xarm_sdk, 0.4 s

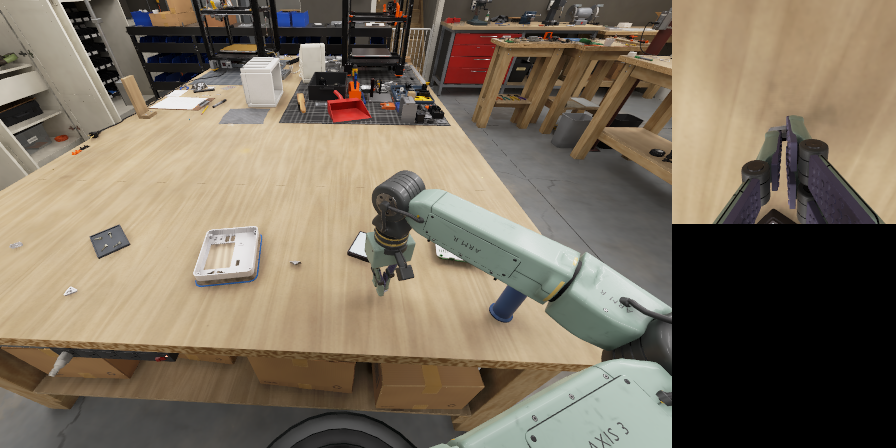R 618 -84 45, 0 0 -100, -29 96 0, 3. Base. Camera 240 4 557, 75 3 -66, 5 -100 0
arm.set_servo_cartesian([618.2, -84.1, 45.1, 179.9, 0.2, -162.9])
arm.set_gripper_position(23)
base.move(0.0, 0.0, 0.0)

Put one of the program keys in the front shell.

arm.set_servo_cartesian([641.8, -23.3, 77.5, 179.9, 0.2, -178.2])
arm.set_gripper_position(0)
